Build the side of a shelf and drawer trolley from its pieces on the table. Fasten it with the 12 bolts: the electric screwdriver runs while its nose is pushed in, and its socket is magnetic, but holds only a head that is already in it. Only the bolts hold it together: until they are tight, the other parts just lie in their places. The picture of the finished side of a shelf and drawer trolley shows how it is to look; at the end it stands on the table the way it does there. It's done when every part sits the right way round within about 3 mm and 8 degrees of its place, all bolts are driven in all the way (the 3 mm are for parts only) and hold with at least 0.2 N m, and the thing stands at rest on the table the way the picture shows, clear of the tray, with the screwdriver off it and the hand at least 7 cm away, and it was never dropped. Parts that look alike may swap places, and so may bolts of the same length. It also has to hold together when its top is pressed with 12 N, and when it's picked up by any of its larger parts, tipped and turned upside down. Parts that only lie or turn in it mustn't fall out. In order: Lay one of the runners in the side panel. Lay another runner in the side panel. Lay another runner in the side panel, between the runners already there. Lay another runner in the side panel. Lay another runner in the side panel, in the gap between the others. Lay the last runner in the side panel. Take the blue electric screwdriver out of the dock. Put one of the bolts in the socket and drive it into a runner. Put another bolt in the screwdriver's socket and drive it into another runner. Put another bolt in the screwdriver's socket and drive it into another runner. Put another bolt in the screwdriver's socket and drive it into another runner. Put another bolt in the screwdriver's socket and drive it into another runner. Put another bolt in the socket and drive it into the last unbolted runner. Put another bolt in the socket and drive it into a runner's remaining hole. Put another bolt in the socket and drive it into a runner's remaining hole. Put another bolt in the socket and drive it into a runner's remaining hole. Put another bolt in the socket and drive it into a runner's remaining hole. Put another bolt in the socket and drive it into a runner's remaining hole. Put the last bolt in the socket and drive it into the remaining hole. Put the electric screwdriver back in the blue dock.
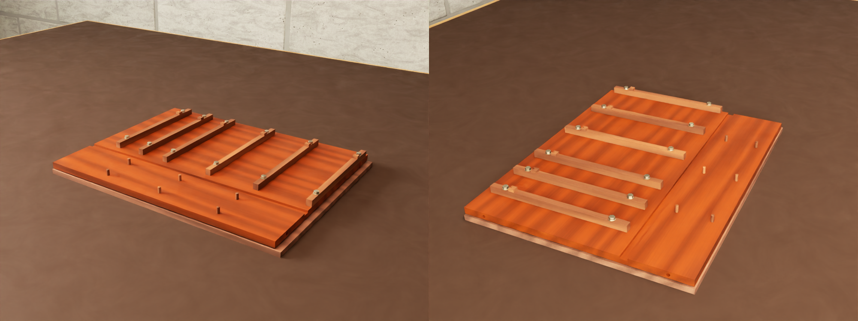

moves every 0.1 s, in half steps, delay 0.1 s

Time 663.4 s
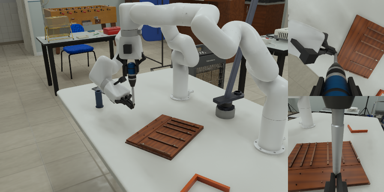C523 R482637555569538439434499425002e513546627 L484593553501600500598499478037e580551514

hold
hold
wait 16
L500500500
hold
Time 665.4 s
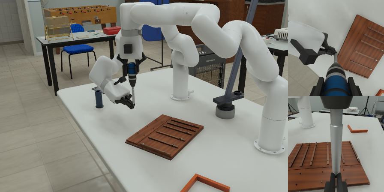C523 R482637555569538439434499425002e513546627 L485593553501600500598499478037e581550514

L500500500500498500500
L500498500500484500500
L500498500500470500500
L500498500500462500500
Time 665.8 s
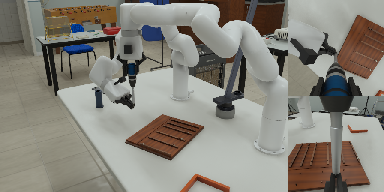C523 R482637555569538439434499425002e513546627 L485594553501600500598499482037e581550514

L500498500500462500500
L500498500500462500500
L500498500500462500500
L500498500500462500500
